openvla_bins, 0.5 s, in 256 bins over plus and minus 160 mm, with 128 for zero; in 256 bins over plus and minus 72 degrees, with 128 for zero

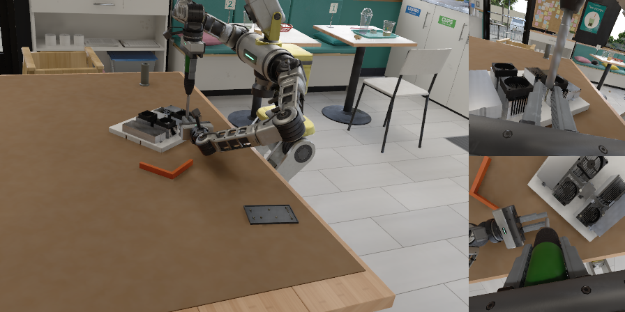R -156 -288 1762, -11 89 44, -38 -45 81, 37. L -170 -131 1832, -39 -44 81, 92 -9 39, 13. Base. Camera 818, 11 -89 -44

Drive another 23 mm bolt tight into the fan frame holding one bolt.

117 121 127 128 128 128 0 138 139 110 125 128 127 31 128 128 128
